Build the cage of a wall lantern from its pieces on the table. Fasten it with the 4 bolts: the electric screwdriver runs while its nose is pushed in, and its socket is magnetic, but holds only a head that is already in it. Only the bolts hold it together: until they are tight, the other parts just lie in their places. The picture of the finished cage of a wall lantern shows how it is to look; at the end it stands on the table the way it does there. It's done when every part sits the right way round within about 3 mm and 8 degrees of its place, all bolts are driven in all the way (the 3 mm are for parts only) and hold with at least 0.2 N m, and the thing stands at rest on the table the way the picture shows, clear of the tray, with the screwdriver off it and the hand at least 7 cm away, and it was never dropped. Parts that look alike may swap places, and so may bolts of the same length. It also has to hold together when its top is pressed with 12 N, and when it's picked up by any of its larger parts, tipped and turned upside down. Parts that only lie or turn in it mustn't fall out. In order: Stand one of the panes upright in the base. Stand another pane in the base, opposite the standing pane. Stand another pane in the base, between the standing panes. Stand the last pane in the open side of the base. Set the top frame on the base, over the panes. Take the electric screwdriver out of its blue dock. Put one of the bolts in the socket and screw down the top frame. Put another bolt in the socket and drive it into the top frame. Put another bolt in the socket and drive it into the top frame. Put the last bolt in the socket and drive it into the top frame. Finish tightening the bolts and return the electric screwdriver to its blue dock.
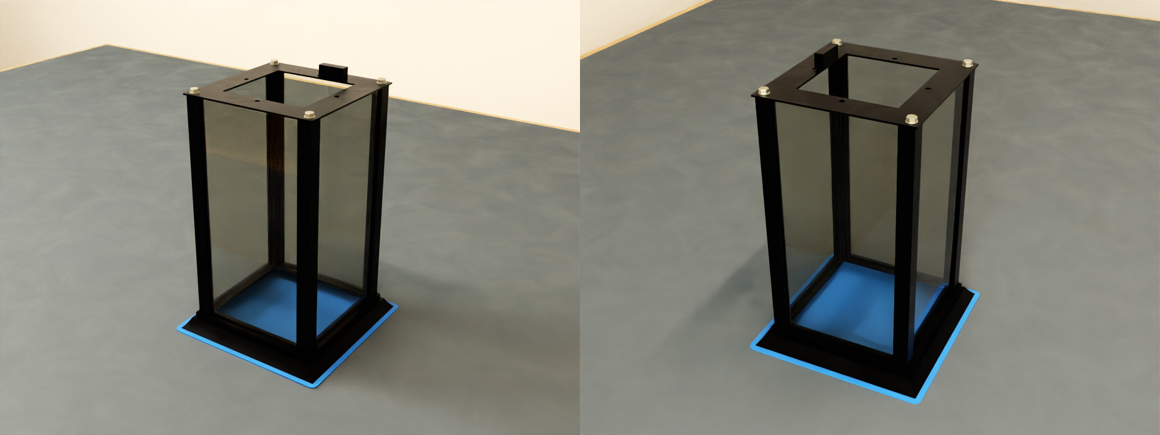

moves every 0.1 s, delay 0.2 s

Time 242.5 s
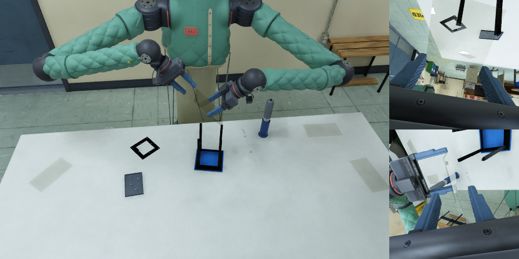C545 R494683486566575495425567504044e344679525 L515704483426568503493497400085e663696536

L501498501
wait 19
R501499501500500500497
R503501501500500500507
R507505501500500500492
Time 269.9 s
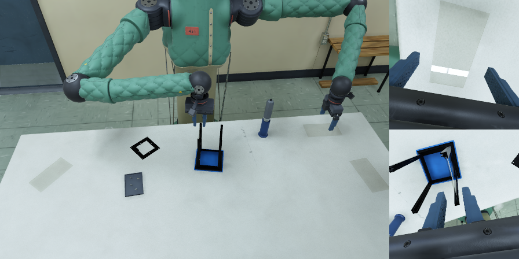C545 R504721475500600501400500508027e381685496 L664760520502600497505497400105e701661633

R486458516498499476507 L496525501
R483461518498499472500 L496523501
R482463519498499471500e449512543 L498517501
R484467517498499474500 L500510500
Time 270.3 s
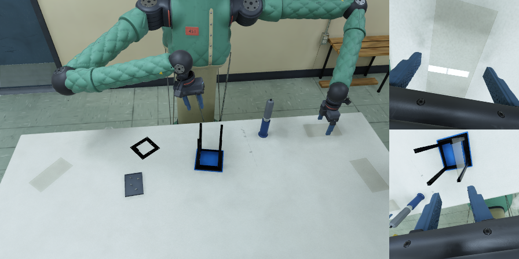C545 R499699480529596498405529507043e368683504 L663770520501600497505497400100e701664630

R487472514498499478500 L500506501
R492482509499500485500 L500503501
R495489505499500490504 L500501500500500500472
R497494504500499494500
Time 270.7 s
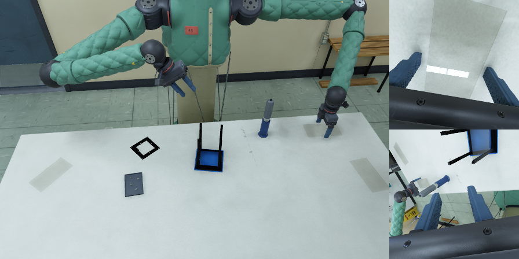C545 R493686487560580495420560505043e349686521 L663775521501600497506497400100e701665628

R497497503500500497500
R498498502500500499497
hold
hold
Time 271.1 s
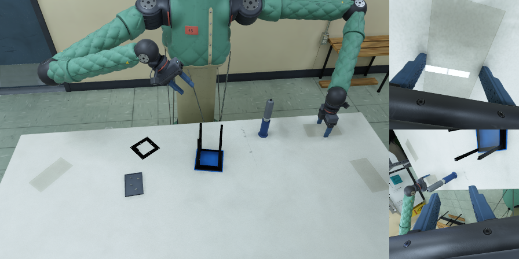C545 R492684488566575495425566504047e344688527 L663775520501600497506497400086e701666628

hold
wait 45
L498498500
L498496500
L498488500
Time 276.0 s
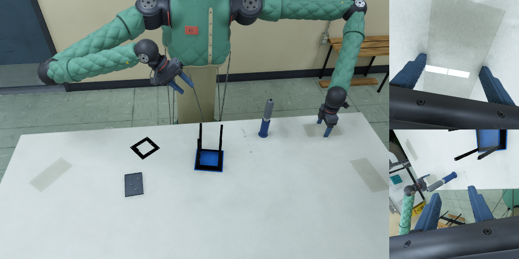C545 R492684488566575495425566504044e344688527 L663775520501600497505497400086e701666628

L499478501
L499467501
L498459500
L495454495
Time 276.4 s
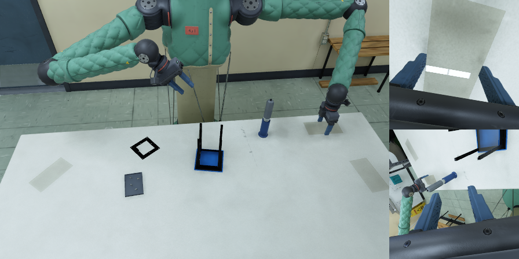C545 R492684488566575495425566504044e344688527 L663769520501600497505496400085e701664629

L492452490
R499499500 L486455482501500501500
L480458476
L474462473500500502500
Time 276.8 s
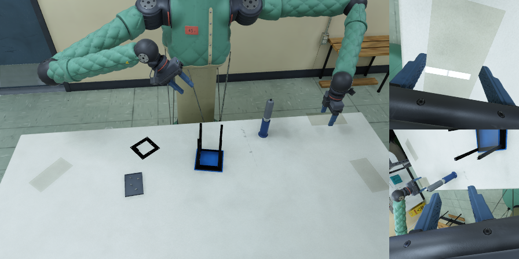C545 R492684488566575495425566504044e344688527 L661750517501600496506496400085e701661632

L469465473500500504500
L462468475500501506500
L458471477500502507500
L456474480500502508500e497514462
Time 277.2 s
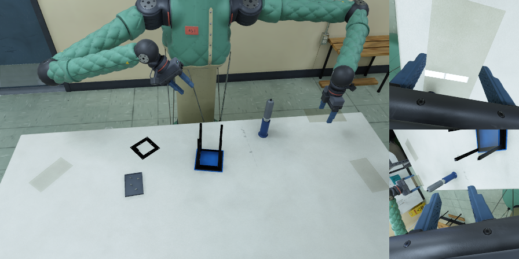C545 R492684488566575495425566504044e344688527 L649735505496600497506497400085e701666622

L454475482500501509500
L449474483501501509500
L449478486501502509500
L449482488500502510500
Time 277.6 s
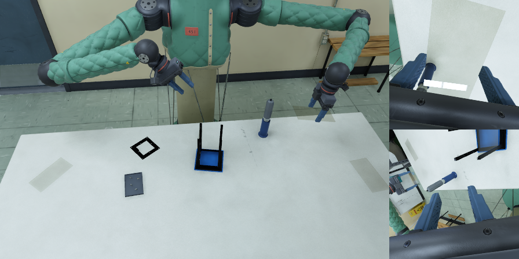C545 R492684488566575495425566504044e344688526 L630724497485599498504498400085e700672608

L449483490500502510500
L448483492500502509500
L449485493500501509500
L448486494500501510500
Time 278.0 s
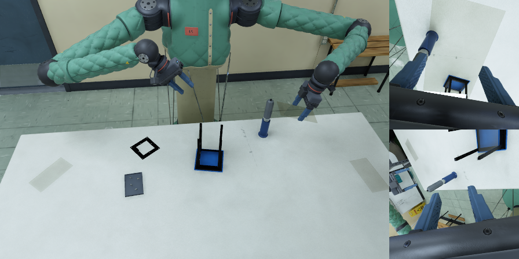C545 R492684488566575495425566504044e344688526 L608717491471596500501500400085e697677594

L446486494500502510500e487512465
L444486495500502510500
L444487495499501510500
L445489496499501510500
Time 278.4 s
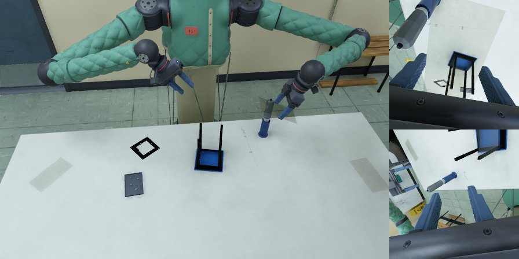C545 R492684488566575495425566504044e344688527 L585712488458591501498500400085e692681580

L443488496500502511500e480515462
L443488496500502511500
L444488497499501510500
L444489498499501510500
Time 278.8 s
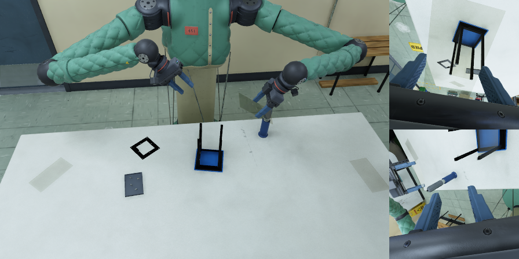C545 R492684488566575495425566504044e344688527 L561708486445583502496500400085e685687566

L446489499499501510500
L447490498500501510500e474516468
L450491498500501509500
L457494499499501508500
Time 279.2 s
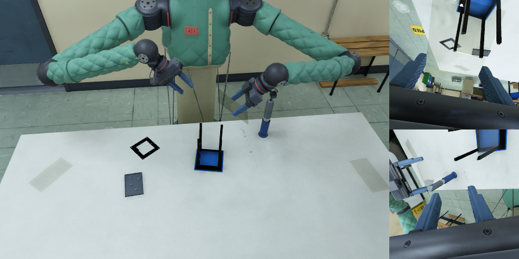C545 R492684488566575495425566504044e344688527 L538704485434575502495498400085e675694551

L466498500499501505500
L474500502
L479502502500500501500
L484503502
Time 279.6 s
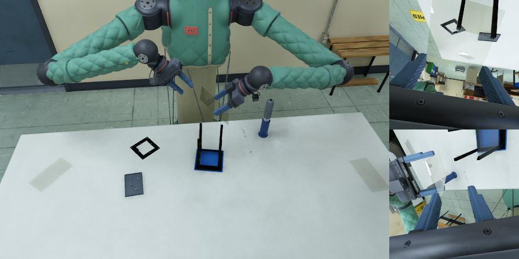C545 R492684488566575495425566504044e344688527 L520702484427568503493497400085e665699540

L487503503
L491501502
L494500502
hold
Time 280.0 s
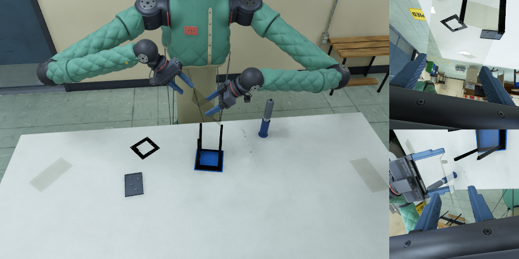C545 R492684488566575495425566504044e344687527 L513704485426568503493497400085e660701536

hold
hold
hold
hold
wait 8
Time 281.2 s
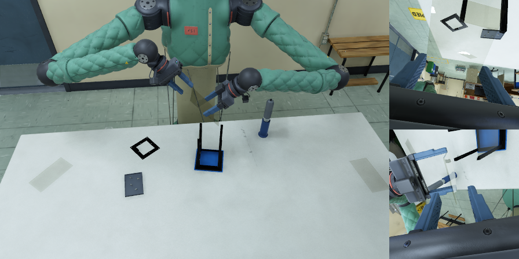C545 R492684488566575495425566504044e344687527 L511704485426568503493497400085e659701535

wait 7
R502499501500500500497
R504502501500500499507
R508505501500500499492
R513511500
R517515499500500500481
R519519500
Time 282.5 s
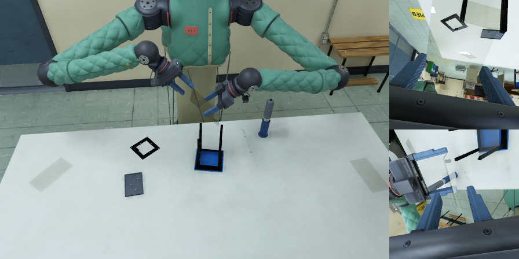C545 R493685488567574495426567504041e345689526 L511704485427568503493497400085e659701535

R519519500500500500491
R516516500
R512510500499500500497
R507505501
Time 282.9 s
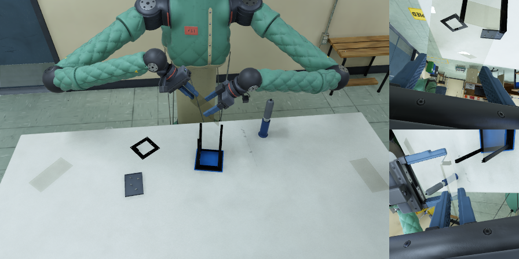C545 R501693487567574496426567504013e350694522 L512704485426568503493497400085e659701535

R503502502
hold
hold
R501499501500500500490
